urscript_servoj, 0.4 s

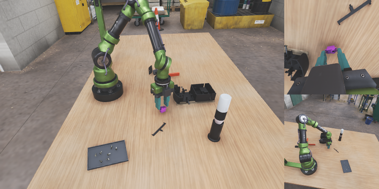R joints -24 36 -61 125 32 53 -21, 296 -155 39, 0 0 -100, -87 -50 0, 35. Camera 260 -793 579, -7 80 -60, 100 5 -5
servoj([-0.4137, 0.6262, -1.0619, 2.1800, 0.5517, 0.9265, -0.3676])
rq_move(160)

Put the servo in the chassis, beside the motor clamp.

servoj([-0.4002, 0.6370, -1.0437, 2.1810, 0.5723, 0.9126, -0.3753])
